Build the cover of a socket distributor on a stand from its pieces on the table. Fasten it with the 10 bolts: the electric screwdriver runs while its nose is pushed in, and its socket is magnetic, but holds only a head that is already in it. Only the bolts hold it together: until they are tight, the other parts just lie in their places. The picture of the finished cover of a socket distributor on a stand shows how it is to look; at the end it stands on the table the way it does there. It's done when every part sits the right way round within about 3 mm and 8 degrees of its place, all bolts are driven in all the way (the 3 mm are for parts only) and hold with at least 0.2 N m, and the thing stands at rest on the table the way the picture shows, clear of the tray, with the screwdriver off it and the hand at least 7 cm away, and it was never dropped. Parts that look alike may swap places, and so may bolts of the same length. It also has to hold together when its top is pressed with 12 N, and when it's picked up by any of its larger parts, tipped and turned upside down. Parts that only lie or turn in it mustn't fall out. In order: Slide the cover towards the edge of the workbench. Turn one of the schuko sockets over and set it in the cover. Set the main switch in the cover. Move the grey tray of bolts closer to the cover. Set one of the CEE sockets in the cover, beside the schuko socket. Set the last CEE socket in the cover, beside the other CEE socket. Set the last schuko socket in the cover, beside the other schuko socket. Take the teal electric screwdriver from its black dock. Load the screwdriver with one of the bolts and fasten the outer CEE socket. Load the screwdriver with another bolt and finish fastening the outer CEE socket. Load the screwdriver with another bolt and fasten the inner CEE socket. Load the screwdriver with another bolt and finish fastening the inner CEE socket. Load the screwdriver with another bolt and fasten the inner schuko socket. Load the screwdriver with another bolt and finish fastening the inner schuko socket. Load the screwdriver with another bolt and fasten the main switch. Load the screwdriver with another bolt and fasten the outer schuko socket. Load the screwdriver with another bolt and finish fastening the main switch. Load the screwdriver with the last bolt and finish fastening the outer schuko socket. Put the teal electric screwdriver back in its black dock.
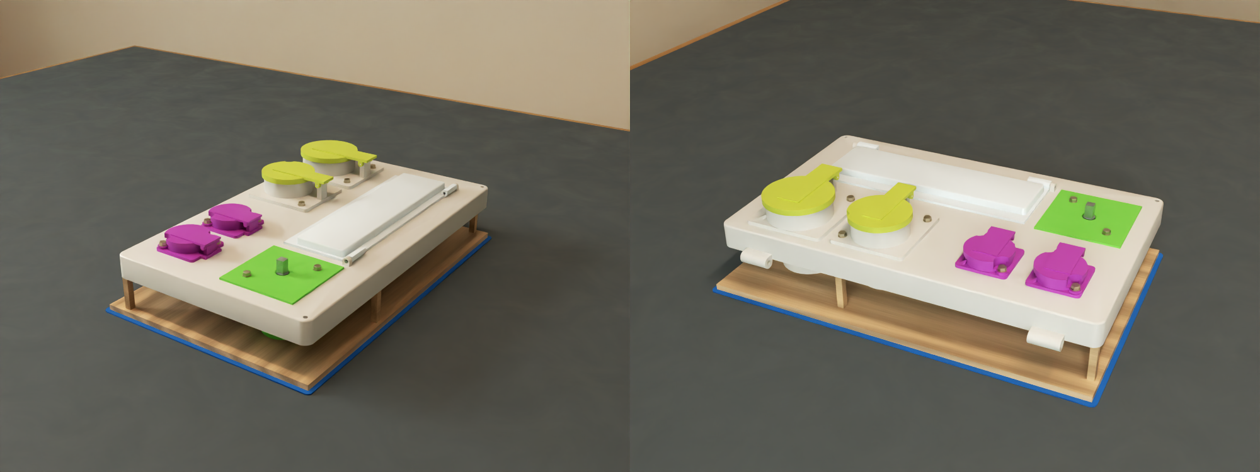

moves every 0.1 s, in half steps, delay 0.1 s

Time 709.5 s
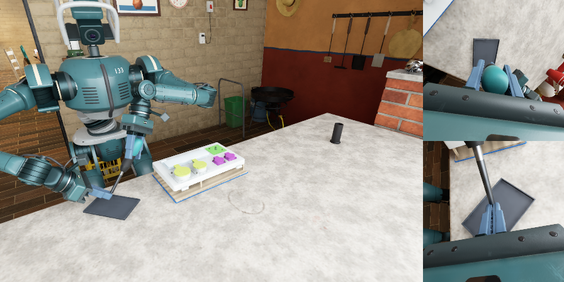C525 R415622406559569542558500419001e313568403 L436594415481582446454444431034e494568500

R501498503 L497496497470552478500
L498498499
L498500499499502497500
hold
hold
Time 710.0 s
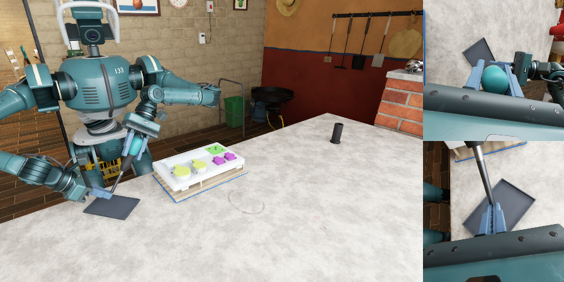C525 R415622406559569542558500419002e313568403 L435593414473575439428442461034e496569504

hold
hold
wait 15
R502498501501500498514
R502498501501500498508
hold
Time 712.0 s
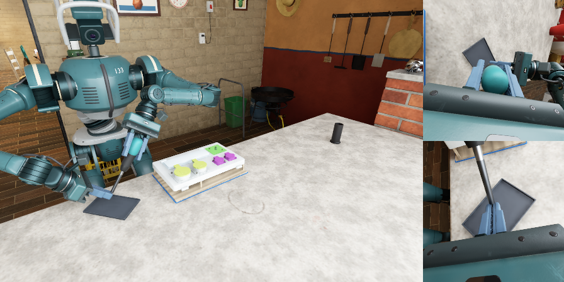C525 R415622406559569542558500419009e313568403 L436593414474574439428442461034e496569504

R500498500
R498498499500500500500
R493498495
R488498491 L502498501
R485500488 L513488505501498498500
R487502490 L528476511503496497500
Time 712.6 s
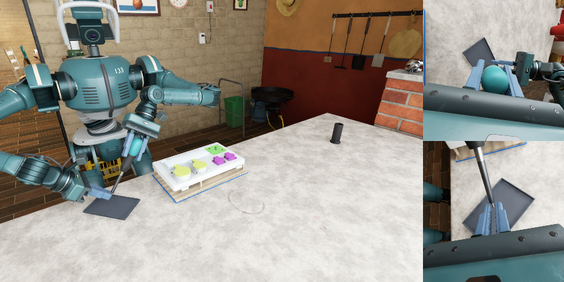C525 R414621405559569542558499419009e311568403 L436593414474575439428443461034e496568505

R491502496 L543466517506494496500
L558456522507492492500
L569452531510490491500
L578448537511488489500
R500500500 L584452537511488489500
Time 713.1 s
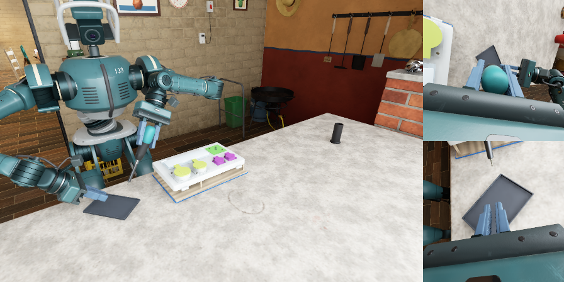C525 R412622404559569542558499419009e310568403 L451583421483581444428451451034e501559512

L586456538513488490500
L591460542513488488500
L594464545514488486500
L596470541513486488500
L596476539513486488500
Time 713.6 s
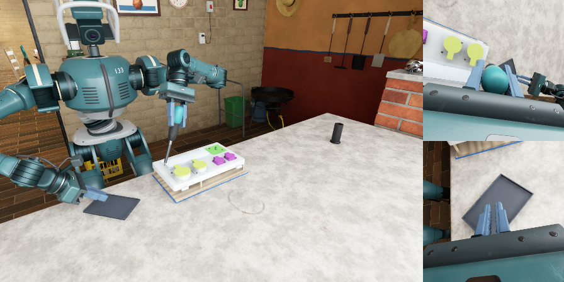C525 R412622404559569542558500419009e311568403 L476572432499588453429466438034e505551523

L598480540514486486500
L597486542514486486500
L597494544514486486500
L596504546516486487500
L595514548516486487500
